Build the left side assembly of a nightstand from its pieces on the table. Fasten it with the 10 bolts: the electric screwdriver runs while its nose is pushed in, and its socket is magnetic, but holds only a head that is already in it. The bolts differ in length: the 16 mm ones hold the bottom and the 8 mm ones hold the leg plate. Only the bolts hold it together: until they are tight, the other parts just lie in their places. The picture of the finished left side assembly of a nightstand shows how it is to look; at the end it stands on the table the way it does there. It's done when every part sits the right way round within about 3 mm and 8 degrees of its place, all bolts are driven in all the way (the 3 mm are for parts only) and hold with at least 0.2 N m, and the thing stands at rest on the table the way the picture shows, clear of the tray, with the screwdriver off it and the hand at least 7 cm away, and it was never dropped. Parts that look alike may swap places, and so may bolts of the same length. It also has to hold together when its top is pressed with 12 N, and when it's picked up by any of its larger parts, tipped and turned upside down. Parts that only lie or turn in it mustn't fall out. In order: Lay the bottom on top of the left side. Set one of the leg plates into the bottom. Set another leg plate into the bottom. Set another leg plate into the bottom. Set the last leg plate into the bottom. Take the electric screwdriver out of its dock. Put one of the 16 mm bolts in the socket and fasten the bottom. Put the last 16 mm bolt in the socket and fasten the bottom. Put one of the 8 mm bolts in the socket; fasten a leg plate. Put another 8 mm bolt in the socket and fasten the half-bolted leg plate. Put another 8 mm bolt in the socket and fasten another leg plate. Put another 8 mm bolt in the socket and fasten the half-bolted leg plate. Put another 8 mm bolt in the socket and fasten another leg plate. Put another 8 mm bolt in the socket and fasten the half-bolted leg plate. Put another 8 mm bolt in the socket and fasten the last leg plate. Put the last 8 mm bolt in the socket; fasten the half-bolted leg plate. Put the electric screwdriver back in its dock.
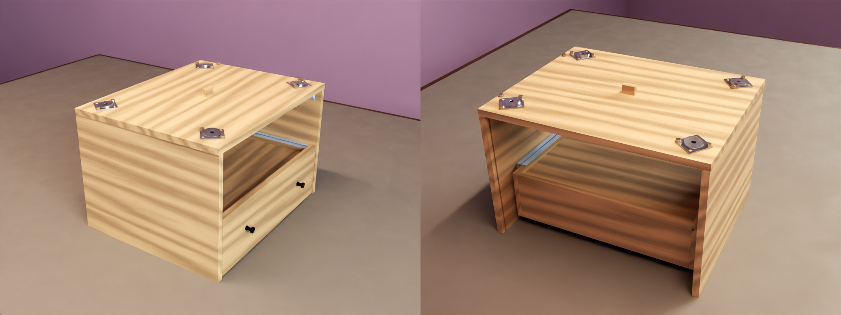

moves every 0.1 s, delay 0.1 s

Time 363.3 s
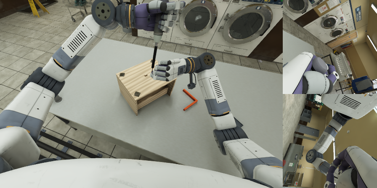C553 R512580339407520531463466413000t518542606i519552607m507545564r490543557l479542551e588613280 L530529341577489438437481425000t535434601i520462567m506463567r491468563l479469561e417575317

Ll500492486
hold
Li500492489
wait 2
R501500499l500500501 L500498500t499495497m500492490
R507499498t500501499i500500499m500500502r500499501l500499501 L500494501
R515499495499501499500t500496500i499504500m500500504r500498504l501497503 L499492502i501492489
R526505493496503498500t500493501i499507501m500499505r500498507l500499504 L493501501503498500500
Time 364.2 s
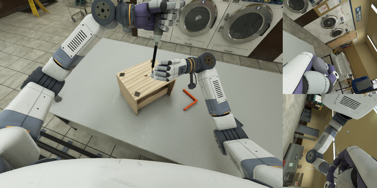C553 R513580338407520531463466413000t518542605i519552607m507545564r490543557l478541552e589613279 L530529341577489438437481425000t535434601i520461567m506463567r491468563l479469561e417575318

R536514491493506497500t500493501m499499508r500499504l500499507 L486514499505496500500
R542523491490509495500r500500502 L478529496507494499500
R544528491488511493500m500499504r500500502 L473538493508494498500l500492486
R544530492487512493500m500500502e532497462 L471543491509493498500
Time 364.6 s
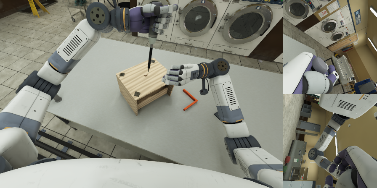C553 R527585335411527537455460420001t518535606i518559608m506544573r490541563l478539559e598614270 L525534341580492441441486421000t535434602i520461567m506463567r491468563l479469561e411579313

R544531493487512493500r500500502 L471545491509493499500t499496497i502492489m499492490
R544531493487512493500r500500502 L472544491509493499500
R544532493486512492500 L473544492509494499500
R543531493486512492500 L477540493508495499500
